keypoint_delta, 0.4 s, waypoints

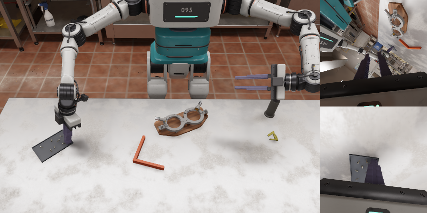R -395 966 671, -19 97 -18, 68 -1 -74, 0. L 308 716 772, -92 27 27, 0 70 -71, 26. Base. Camera 984, 0 74 67, 100 0 0

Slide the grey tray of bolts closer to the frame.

R581500604530508528548508538 L500500500499501499499501499 B500500500
